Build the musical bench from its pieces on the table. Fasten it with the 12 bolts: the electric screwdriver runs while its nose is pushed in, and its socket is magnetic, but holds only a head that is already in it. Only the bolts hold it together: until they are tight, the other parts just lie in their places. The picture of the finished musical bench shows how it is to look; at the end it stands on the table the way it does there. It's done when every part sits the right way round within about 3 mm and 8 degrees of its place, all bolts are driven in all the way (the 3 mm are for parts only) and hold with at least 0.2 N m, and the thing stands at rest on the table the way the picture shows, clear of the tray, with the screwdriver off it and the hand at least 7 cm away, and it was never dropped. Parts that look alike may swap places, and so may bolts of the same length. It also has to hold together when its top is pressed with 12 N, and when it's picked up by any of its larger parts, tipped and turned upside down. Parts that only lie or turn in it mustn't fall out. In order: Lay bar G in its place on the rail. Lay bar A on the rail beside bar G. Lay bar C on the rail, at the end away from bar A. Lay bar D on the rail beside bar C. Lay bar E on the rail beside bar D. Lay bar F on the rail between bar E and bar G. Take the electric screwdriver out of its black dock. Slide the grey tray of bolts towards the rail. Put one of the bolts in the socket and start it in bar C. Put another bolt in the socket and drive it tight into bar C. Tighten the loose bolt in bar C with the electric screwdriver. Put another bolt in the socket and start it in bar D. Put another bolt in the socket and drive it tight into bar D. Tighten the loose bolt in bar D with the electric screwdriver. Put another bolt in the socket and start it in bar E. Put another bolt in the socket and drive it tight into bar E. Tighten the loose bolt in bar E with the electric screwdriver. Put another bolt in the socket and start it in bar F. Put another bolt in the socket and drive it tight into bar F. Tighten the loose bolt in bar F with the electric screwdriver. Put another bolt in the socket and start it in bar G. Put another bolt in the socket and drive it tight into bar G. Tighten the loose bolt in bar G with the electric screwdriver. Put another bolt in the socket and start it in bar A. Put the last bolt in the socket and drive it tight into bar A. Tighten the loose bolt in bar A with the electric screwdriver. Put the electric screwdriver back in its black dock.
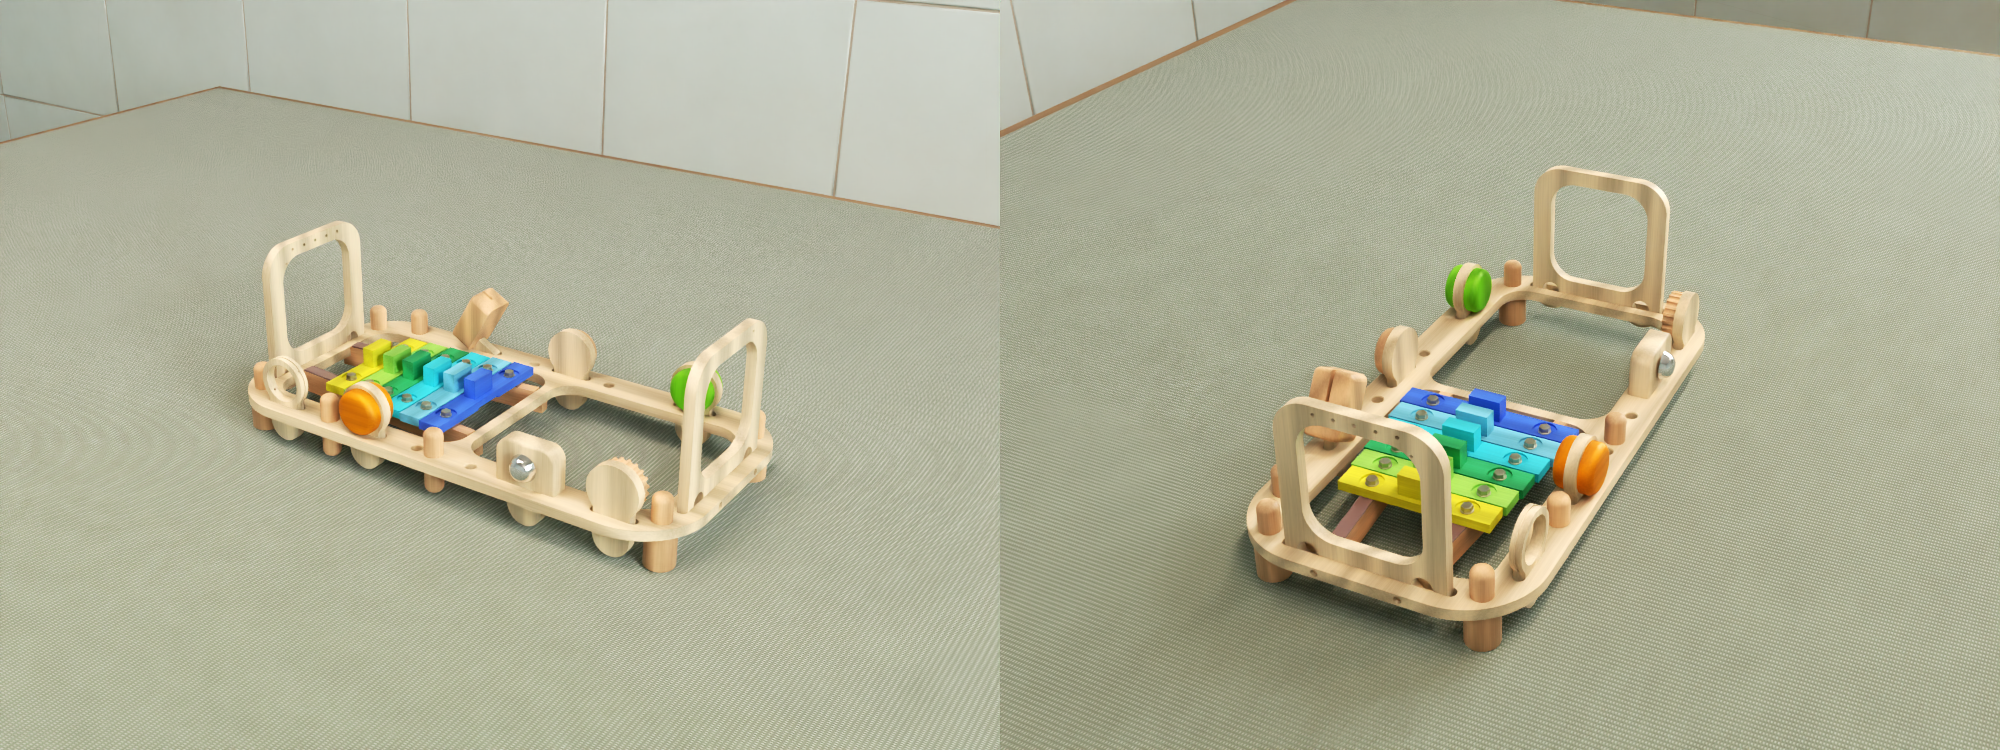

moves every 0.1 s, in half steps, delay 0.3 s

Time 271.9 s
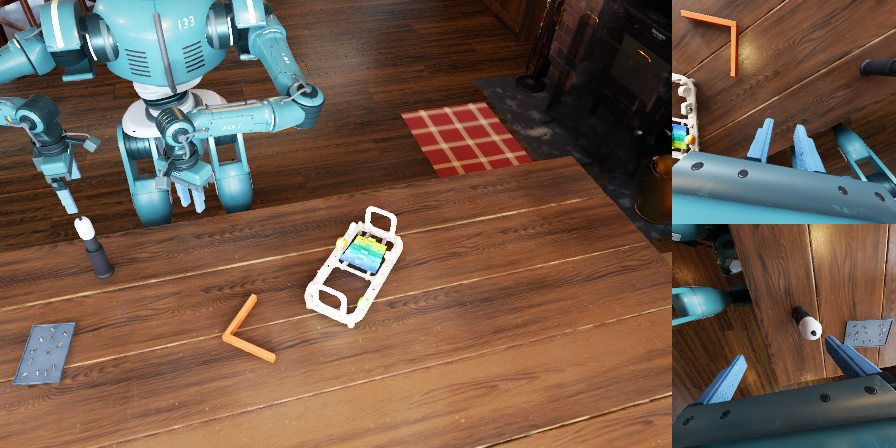C546 R351716471503600501525500403109e281669490 L420718460499600499412499547030e483676503

B494464500
B494465500
B494467499
B494469499
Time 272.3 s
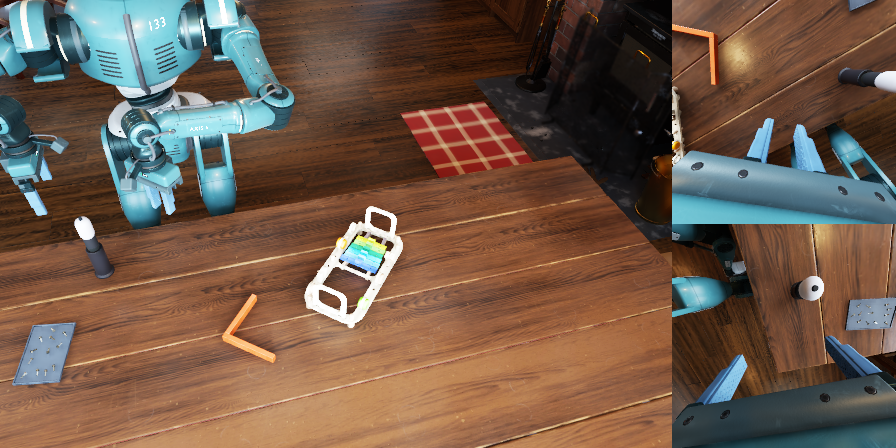C546 R335716469504600501525500403109e265669489 L404718458499600499412499547030e467676501

B495470500
B496472500
B496474500
B496476500
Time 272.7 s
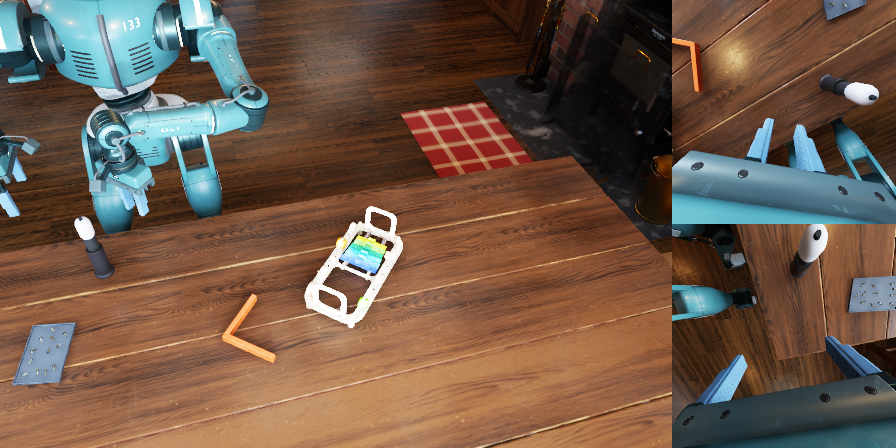C546 R321716468504600501525500403109e250669488 L390718457499600499412499547030e453676500

B496477500
B496479500
B497482500
B497484500
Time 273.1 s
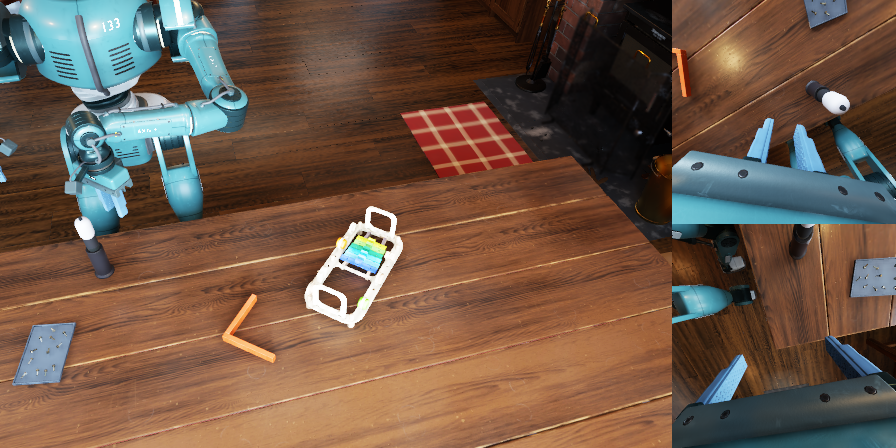C546 R310716466504600501525500403109e239669486 L379718455499600499412500547030e441676499

B498486500
B498489500
B498491500
B499493500
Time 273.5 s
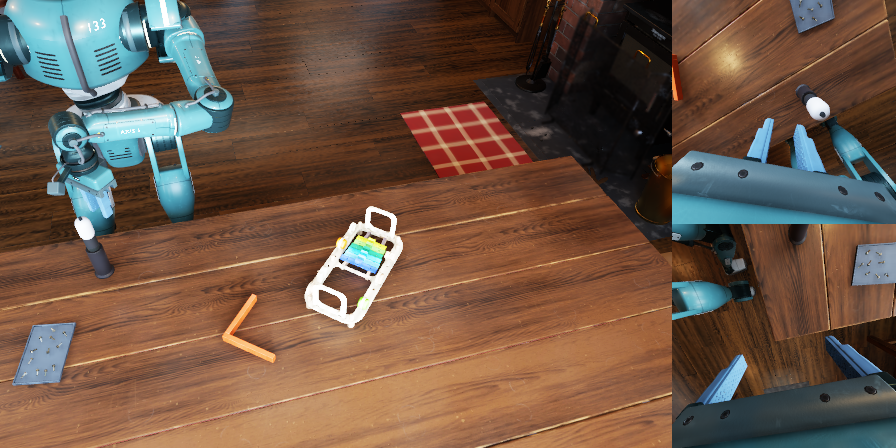C546 R303716466503600501525500403109e231669485 L372718455499600499412499547030e433676498

B499495500
hold
hold
hold
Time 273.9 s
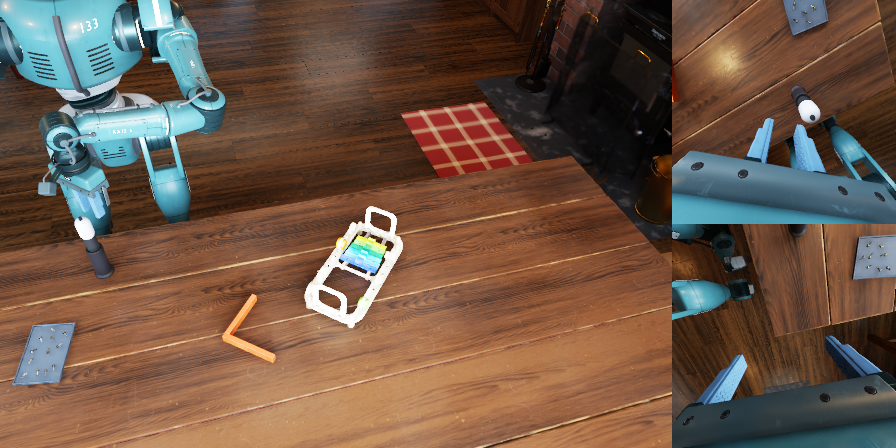C546 R299716465504600501525500403109e227669485 L368718454499600499412500547030e429676497

hold
hold
hold
hold
